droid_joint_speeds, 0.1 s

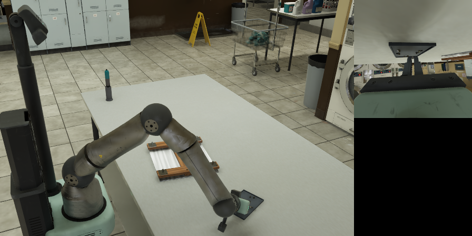R joints 36 45 -2 102 80 57 40, 594 -207 36, 65 53 -55, -63 77 0, 6. Torso joints 404. Base. Camera -37 -1059 919, 35 82 -45, 92 -39 0

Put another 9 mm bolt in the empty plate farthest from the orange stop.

[-0.52, -0.62, -0.34, 0.05, -1.01, -0.16, 0.99, 1.00, -0.002, 0.000, 0.000, 0.00]
